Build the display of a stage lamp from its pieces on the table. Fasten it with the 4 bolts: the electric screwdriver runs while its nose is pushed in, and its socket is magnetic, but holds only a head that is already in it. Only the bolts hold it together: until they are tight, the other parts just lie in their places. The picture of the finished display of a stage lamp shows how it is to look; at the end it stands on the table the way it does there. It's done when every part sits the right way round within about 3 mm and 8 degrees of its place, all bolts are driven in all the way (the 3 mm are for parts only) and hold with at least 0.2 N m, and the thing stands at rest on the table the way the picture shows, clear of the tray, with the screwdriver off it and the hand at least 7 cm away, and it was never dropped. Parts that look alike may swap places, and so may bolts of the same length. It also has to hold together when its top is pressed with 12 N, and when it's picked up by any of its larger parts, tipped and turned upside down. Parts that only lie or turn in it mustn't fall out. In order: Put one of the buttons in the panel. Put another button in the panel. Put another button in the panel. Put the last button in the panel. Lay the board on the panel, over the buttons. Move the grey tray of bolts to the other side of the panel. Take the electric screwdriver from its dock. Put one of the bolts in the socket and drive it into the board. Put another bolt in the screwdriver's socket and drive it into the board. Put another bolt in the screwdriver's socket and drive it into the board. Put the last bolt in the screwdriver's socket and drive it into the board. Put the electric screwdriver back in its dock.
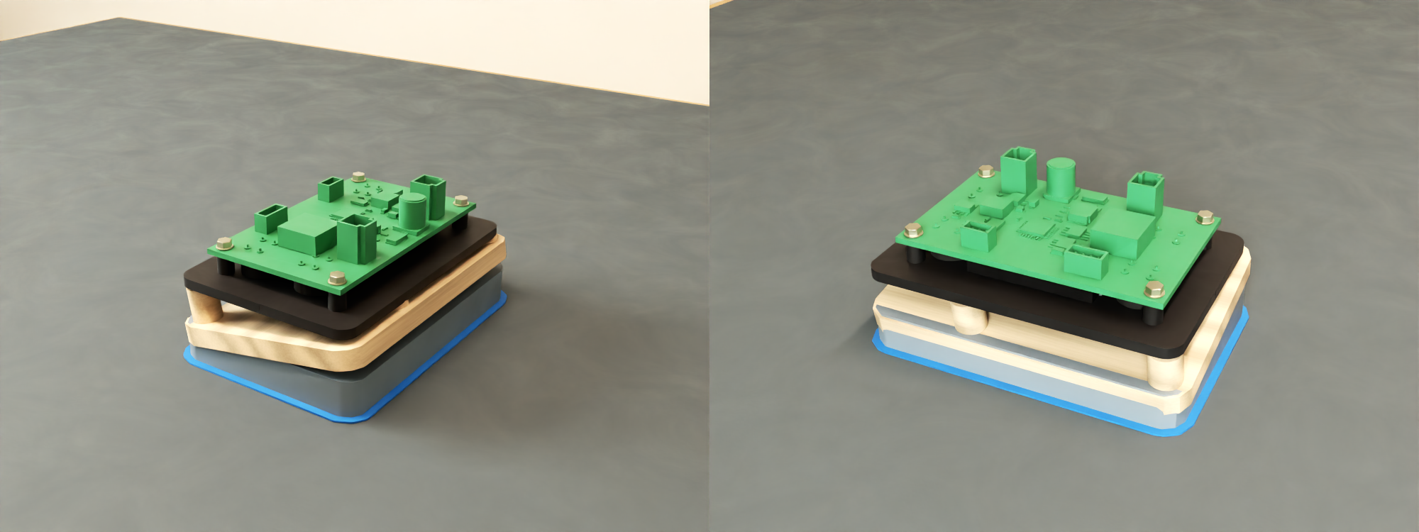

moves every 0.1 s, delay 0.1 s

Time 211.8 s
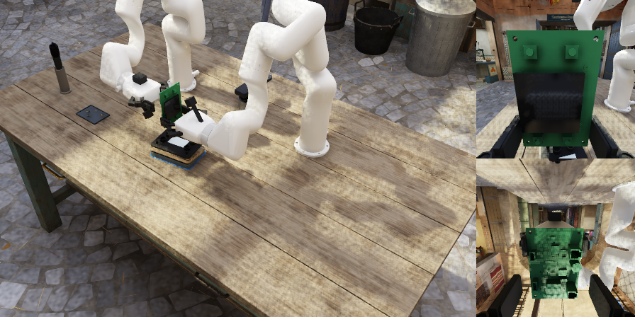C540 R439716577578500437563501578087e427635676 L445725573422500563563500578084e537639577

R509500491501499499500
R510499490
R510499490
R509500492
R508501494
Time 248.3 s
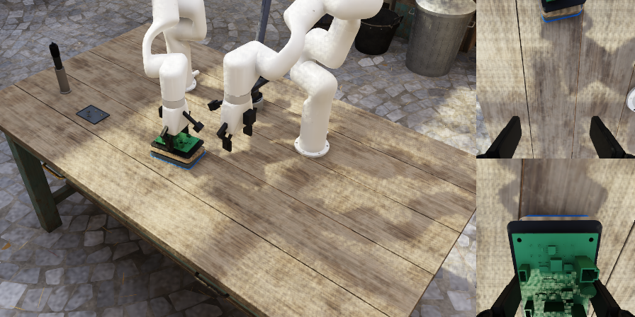C540 R446759581499600499453498412084e436637666 L499723535500600500563500578089e580634598

hold
hold
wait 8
R500501500501500500514
hold
hold
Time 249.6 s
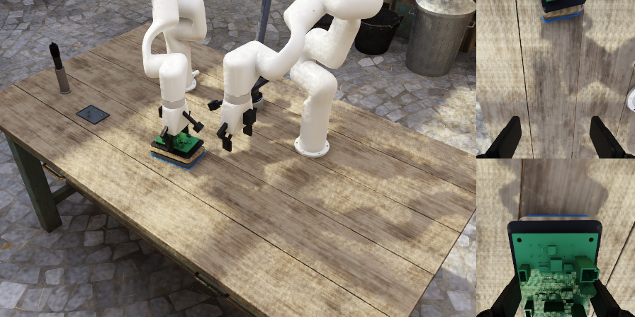C540 R446760581500600499453499412084e436637666 L499723535500600500563500578089e580634598

hold
R500499499
R500496500
R500493500
R500486499
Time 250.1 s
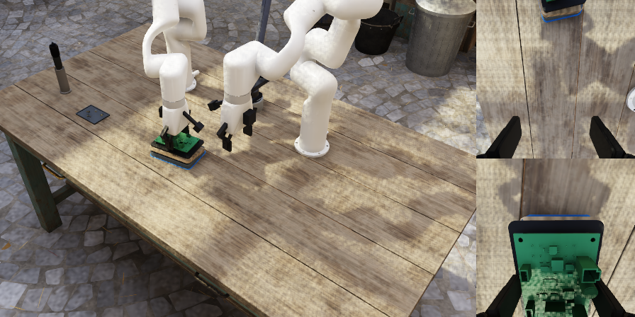C540 R446759581499600500453499412089e436637666 L499723535500600500563500578089e580634598

R500481500
R498475500499498500500
R495473503500496500500
R489477506500491500500
R484484510500485500500
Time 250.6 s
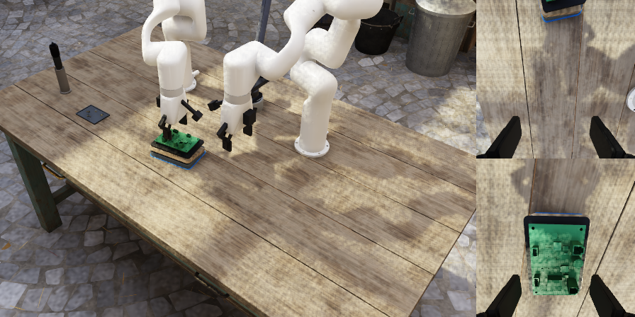C540 R445748582499600499457499410089e437635673 L499723535500600500563500578089e580634598

R476494516501478500500
R470500519501472500500
R466503521501469500500
R467504521500468500500
R467505521500469500500
